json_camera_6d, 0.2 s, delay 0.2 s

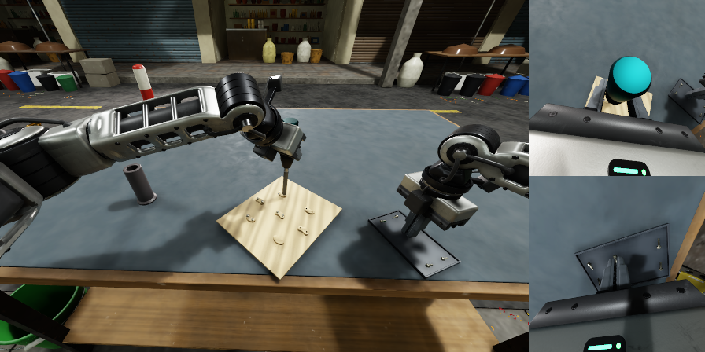R 325 120 444, 0 80 60, 25 58 -77, 2. L 57 -55 463, 44 22 87, 79 37 -49, 35. Base. Camera 380, 0 -80 -61
{"right": {"position": [0.325, 0.120, 0.444], "rotation": [0.967, -0.155, 0.200, 0.253, 0.582, -0.773], "gripper": 0.002}, "left": {"position": [0.057, -0.055, 0.463], "rotation": [0.431, -0.902, 0.016, 0.790, 0.369, -0.490], "gripper": 0.035}, "base": [0.000, 0.000, 0.000]}

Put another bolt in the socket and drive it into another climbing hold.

{"right": {"position": [0.321, 0.109, 0.436], "rotation": [0.954, -0.172, 0.246, 0.299, 0.584, -0.755], "gripper": 0.005}, "left": {"position": [0.057, -0.052, 0.466], "rotation": [0.431, -0.902, 0.015, 0.790, 0.369, -0.489], "gripper": 0.000}, "base": [0.000, 0.000, 0.000]}
